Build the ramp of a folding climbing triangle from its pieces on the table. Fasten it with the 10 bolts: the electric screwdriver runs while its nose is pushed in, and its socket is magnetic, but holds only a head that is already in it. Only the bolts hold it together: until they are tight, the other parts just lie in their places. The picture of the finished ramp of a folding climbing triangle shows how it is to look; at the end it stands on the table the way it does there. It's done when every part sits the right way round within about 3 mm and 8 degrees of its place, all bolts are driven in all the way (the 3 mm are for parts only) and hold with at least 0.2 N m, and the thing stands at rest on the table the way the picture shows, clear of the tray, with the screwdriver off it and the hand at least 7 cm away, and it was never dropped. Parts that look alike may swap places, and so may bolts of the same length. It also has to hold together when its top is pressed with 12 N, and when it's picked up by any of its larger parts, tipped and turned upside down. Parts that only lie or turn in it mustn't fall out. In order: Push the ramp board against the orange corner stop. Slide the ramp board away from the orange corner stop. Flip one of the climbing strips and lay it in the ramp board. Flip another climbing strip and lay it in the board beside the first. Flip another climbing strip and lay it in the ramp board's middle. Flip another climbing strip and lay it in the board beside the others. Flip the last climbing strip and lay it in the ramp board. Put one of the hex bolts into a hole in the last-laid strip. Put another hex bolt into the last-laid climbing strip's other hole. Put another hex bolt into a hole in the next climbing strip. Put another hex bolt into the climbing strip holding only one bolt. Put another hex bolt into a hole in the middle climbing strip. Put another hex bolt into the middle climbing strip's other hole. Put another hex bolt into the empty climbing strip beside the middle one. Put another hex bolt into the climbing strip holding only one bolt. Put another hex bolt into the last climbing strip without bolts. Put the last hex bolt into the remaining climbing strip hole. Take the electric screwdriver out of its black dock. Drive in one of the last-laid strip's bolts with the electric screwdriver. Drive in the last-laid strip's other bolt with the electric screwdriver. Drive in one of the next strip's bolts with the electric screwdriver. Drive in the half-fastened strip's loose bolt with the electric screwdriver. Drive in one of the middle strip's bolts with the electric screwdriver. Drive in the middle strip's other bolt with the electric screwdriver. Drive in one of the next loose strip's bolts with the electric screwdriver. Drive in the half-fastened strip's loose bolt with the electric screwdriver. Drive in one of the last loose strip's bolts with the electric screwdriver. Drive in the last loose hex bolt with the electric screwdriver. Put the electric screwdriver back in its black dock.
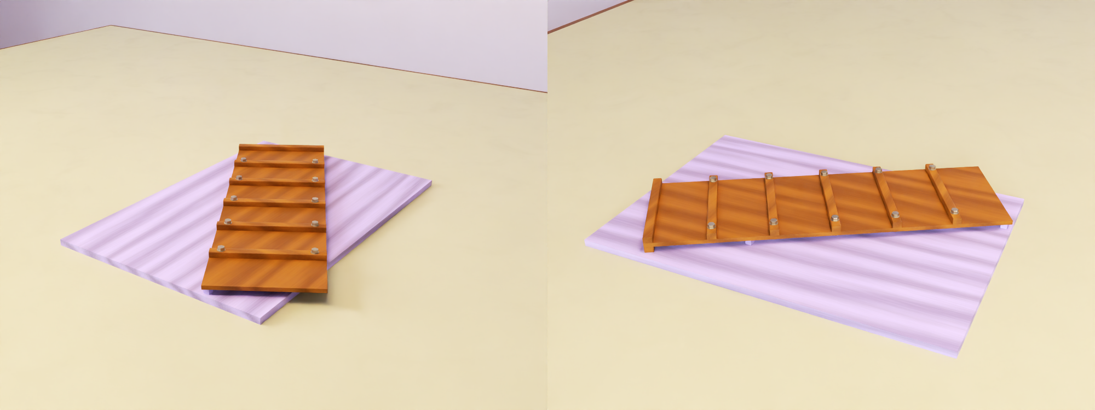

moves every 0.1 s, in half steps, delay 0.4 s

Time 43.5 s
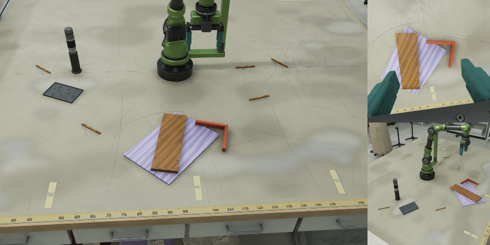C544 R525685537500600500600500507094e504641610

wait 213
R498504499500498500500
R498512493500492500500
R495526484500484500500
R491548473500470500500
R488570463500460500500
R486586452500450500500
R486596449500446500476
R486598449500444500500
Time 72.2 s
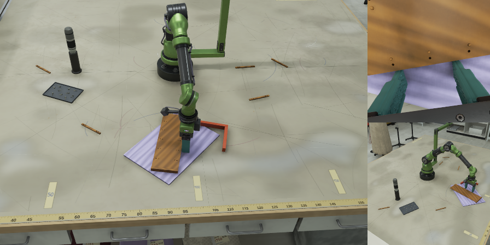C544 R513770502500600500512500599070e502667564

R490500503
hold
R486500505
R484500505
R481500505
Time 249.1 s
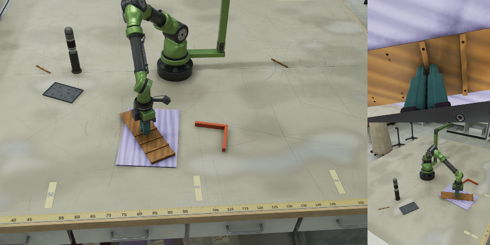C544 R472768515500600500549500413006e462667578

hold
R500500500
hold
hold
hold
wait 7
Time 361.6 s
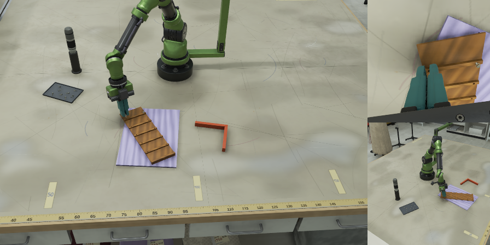C544 R450764534512597480587500549006e485653584

R500502500
hold
hold
hold
hold
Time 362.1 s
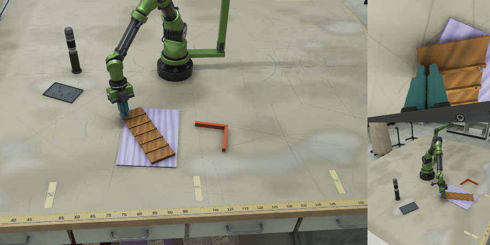C544 R450766534512597479587500549006e484654582

hold
R500502500
R500504500
R500506500
hold
R500504500
R500502500500500500505
R500500500
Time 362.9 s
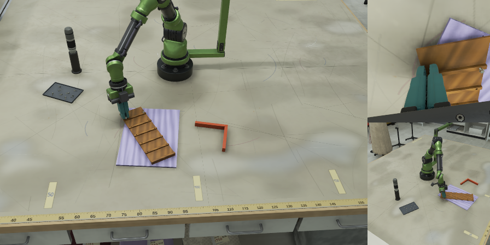C544 R451766534512597479587500549006e483654582

hold
hold
hold
hold
hold
hold
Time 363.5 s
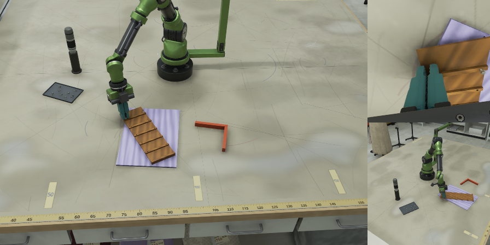C544 R450767534512597479587500549011e483654582

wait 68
R500496500
R499490502
R492478507502500504500
R483468512505498506500
R465464523509494514500
R444466538516490522500
R425472549521488529500
R411482558526488535500
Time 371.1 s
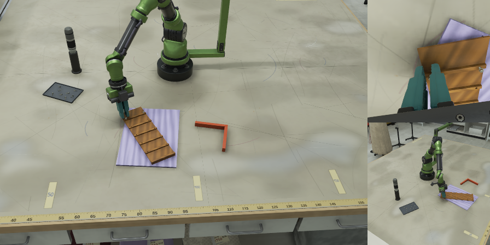C544 R450764535511597480587501549011e484653583

R405490561529486537500
R404494563531486536515e514516468
R404496563531486536500
R405500561533486535500
R407504562535486534500
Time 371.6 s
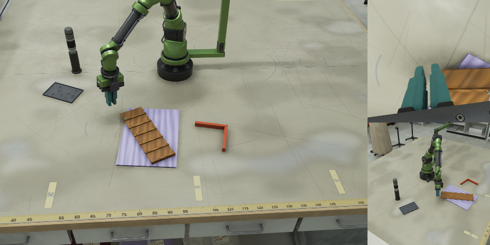C544 R434757546490599496581511558011e488651585

R407508562535486534500
R406512564535488534500
R404516563536488532500
R406518564537490531500
R409522564537492531500
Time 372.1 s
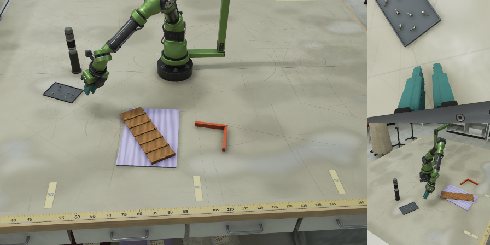C544 R408756563459589521568515572024e489658575

R416524557534492528500
R428526548529492525500
R446522537521496519500
R466514525514498511500
R483508512508498506500
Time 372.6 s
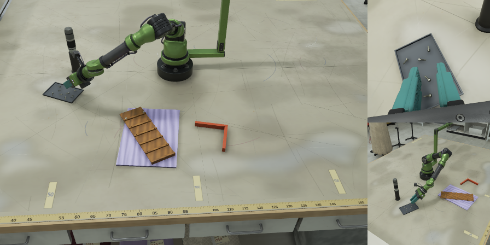C544 R383760580434562541557507582026e486680557

hold
hold
hold
hold
hold
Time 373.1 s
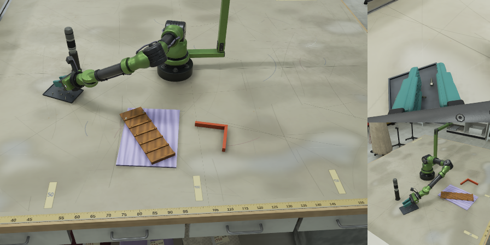C544 R371764588424544548553500585026e482702549

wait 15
R499500502500500500497
hold
R500500500
R500500500500500500497
hold
R500500500500500500497
hold
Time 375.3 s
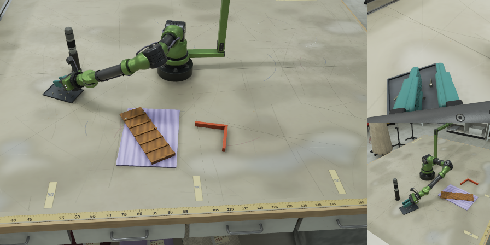C544 R370764588424544548553500585023e482702549

R500500500500500500497
hold
hold
hold
R500502500
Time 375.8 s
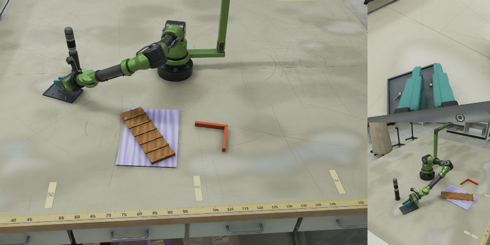C544 R371764588424544548553500585017e482702549

R500504500
R500510500500500500503
R500514500
R500516500
R500514500
R500510500500502500503
R500508500500502500497
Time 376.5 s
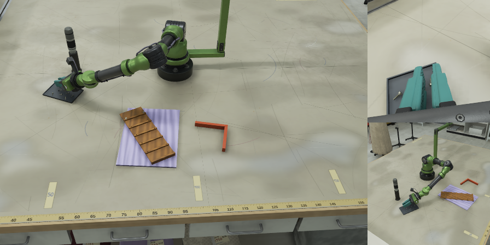C544 R370765588424544548553500585014e482703549

R500508500
hold
hold
hold
R500504500500500500497
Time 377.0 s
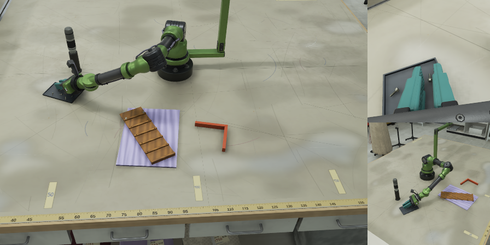C544 R370768588424544548554500584017e481706549

hold
R501504498498498499497
hold
R501504498498500499497
hold
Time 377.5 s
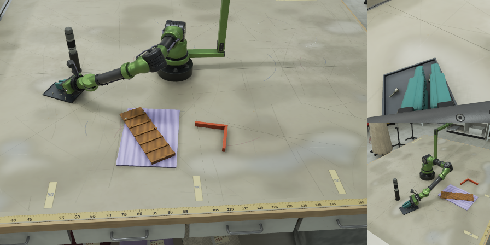C544 R370768588424543549554500584011e481706548

R501504498
hold
hold
hold
hold
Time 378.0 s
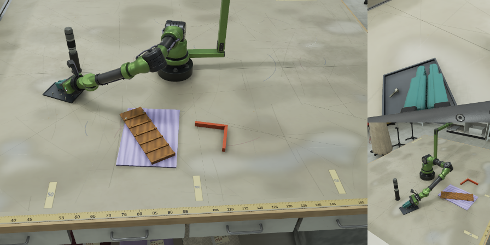C544 R370768588424543548554500584006e481706549

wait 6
R501502498
R501496498
R504488498
R512478494497500498500
R524470485492502494500
R544468476486502489500
R561468469481504485500e533406525
R578470461477506480500
R588474454474506478500
R593478450473506477500
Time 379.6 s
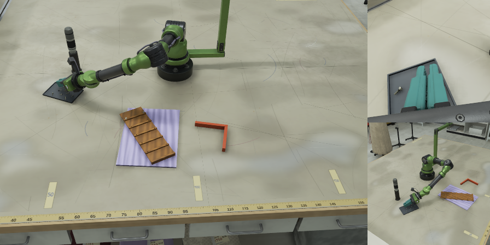C544 R373764587425547547554502584006e483699550

R594482449473508477500
R593484450473510477500
R590488451474510475500e522438560
R590490451474510475500
R590492451475510473500
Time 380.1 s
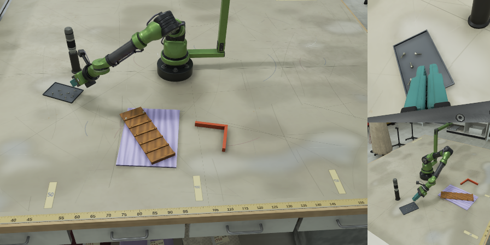C544 R394756576437568537558510581006e493672561

R593492450475512473500
R593492450475512473500
R594496449475512473500
R593498450476512472500
R593498450476510472500e504484531
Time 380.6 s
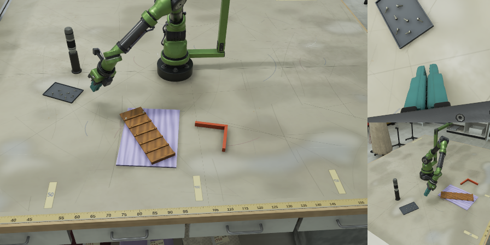C544 R418753562457587522567515572006e499656577

R593500450476512472500
R593502450477512470500
R590506451479512471500
R589510452481510473500
R580514458482510474500
